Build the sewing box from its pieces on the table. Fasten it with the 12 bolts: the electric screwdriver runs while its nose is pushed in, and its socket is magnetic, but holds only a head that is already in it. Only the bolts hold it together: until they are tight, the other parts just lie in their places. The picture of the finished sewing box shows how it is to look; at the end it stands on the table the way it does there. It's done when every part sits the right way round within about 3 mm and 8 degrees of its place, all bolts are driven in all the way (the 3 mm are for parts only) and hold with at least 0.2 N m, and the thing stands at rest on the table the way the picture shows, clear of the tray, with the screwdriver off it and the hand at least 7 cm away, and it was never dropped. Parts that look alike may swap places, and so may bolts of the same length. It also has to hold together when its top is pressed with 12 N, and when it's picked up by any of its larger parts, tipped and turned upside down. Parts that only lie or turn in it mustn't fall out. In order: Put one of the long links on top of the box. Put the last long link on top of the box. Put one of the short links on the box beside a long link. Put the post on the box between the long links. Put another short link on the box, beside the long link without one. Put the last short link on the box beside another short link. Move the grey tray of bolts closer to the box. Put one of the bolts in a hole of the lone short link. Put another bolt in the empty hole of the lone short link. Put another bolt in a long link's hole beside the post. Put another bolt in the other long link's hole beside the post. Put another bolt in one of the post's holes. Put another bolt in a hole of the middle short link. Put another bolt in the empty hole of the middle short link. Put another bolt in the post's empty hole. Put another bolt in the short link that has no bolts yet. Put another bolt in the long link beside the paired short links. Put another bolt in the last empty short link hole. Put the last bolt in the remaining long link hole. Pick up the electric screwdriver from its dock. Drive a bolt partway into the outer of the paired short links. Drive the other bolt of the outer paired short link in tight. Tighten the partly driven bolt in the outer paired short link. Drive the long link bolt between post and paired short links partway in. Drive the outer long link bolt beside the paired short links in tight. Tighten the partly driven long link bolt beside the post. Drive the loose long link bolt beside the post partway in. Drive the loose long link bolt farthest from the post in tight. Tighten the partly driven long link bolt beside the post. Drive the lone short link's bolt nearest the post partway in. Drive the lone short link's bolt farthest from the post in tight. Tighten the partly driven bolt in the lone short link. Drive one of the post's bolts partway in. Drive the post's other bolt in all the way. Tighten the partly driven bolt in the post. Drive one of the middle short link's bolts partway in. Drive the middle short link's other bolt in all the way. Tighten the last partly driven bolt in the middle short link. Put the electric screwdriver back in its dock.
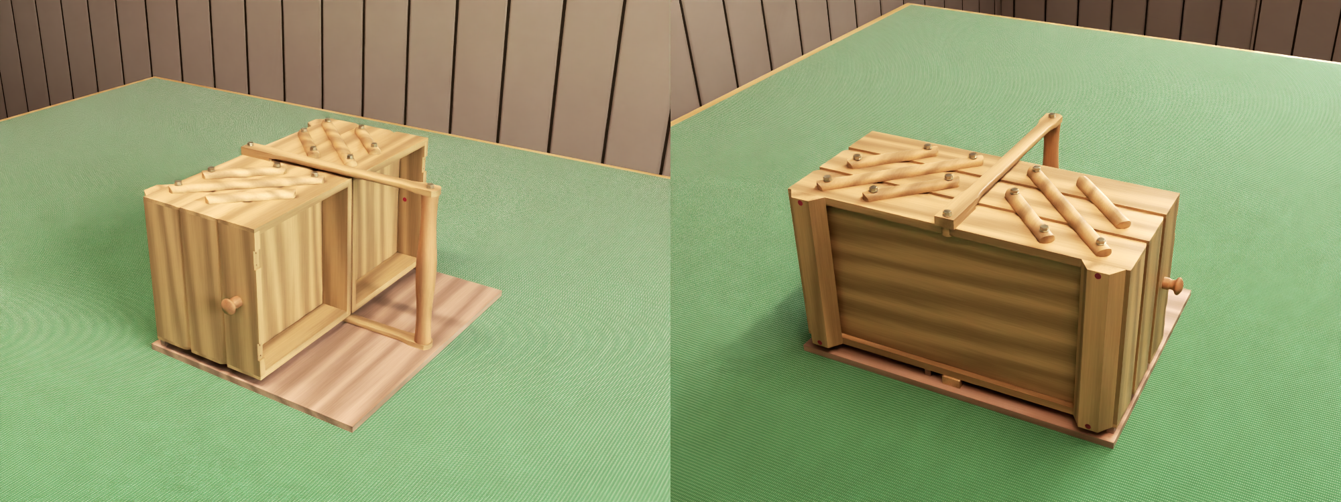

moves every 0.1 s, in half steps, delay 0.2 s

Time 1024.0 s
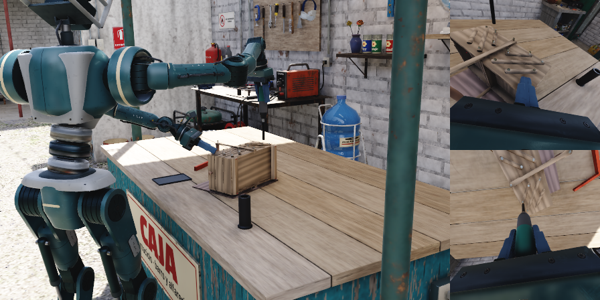C514 R537565708513599509443499582032e506530634 L486609687587546482479500402000e367561704

hold
hold
hold
hold
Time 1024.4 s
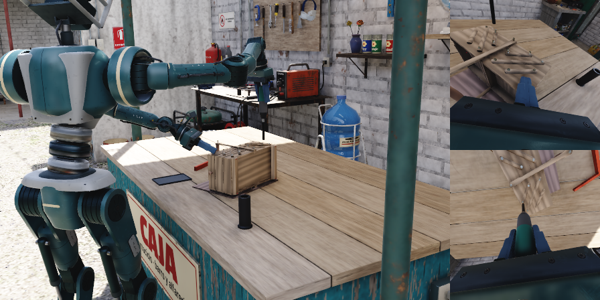C514 R537565708513599509443499582032e506530634 L486609687587546482479500402000e367561704

hold
R504502499500500503500
R516508497499500511500
R526514496500500518500
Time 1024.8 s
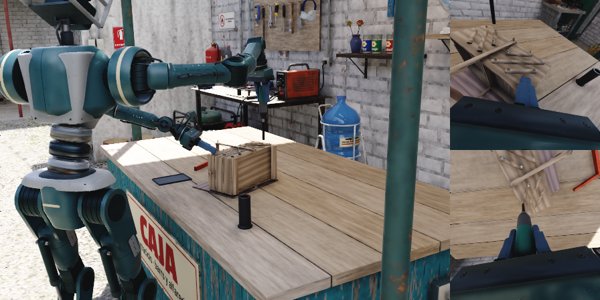C514 R537565708512599509443499582032e506530634 L486609687587546482479500402000e367561704

R524514497500500518500
R516512500501500513500
R507508502500500506500
R501504502
